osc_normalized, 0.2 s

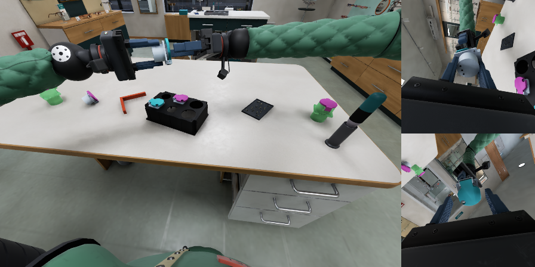R 598 137 302, -43 90 0, -82 -39 43, 72. L 573 187 301, 42 -91 1, 8 3 -100, 42. Base. Camera 140 12 440, 69 8 -72, 12 -99 0

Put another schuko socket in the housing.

[-0.024, 0.039, 0.011, 0.012, 0.003, -0.014, -0.31, 0.000, 0.000, 0.000, 0.000, 0.000, 0.000, 0.41, 0.000, 0.000, 0.000]
